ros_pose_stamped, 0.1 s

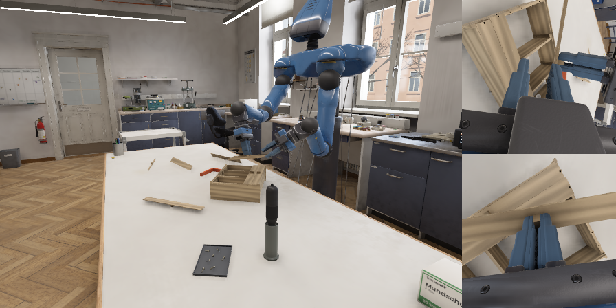R 579 249 204, -4 37 -93, 82 54 18, 7. L 522 328 220, 71 -43 -55, 19 -64 74, 25. Base. Camera 1129 1381 501, -37 -90 -23, -92 38 -2
right_pose: {position: {x: 0.5794, y: 0.2488, z: 0.2041}, orientation: {x: -0.453, y: -0.871, z: -0.159, w: 0.104}}
right_gripper: {position: 0.0067}
left_pose: {position: {x: 0.5223, y: 0.3283, z: 0.2199}, orientation: {x: 0.848, y: 0.241, z: 0.320, w: 0.347}}
left_gripper: {position: 0.0246}
base: {forward: 0.0000, left: 0.0000, turn_left: 0.000}

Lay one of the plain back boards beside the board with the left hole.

right_pose: {position: {x: 0.5750, y: 0.2229, z: 0.1906}, orientation: {x: -0.396, y: -0.914, z: -0.082, w: 0.023}}
right_gripper: {position: 0.0000}
left_pose: {position: {x: 0.5412, y: 0.3481, z: 0.2184}, orientation: {x: 0.847, y: 0.249, z: 0.317, w: 0.347}}
base: {forward: 0.0000, left: 0.0001, turn_left: 0.001}
